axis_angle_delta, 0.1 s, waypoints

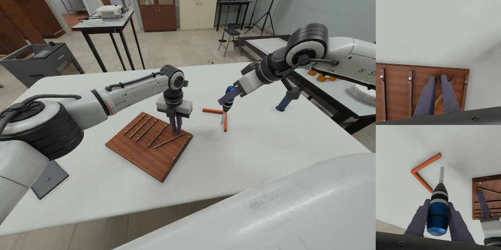R 461 -299 186, 51 18 -84, -33 94 0, 37. L 496 -100 36, 0 1 -100, -60 -80 -1, 14. Base. Head -20 50. Camera 143 -26 496, 60 -22 -77, -34 -94 0

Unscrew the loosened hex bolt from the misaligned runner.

right position: 0.0 0.0 0.1; rotation: -0.35 0.16 0.92 0.3; gripper: 2.7
left position: -0.1 0.1 0.1; rotation: -0.15 -0.07 0.99 0.4; gripper: 0.0
base: 0.0 0.0 0.0
head: 0.2 0.1
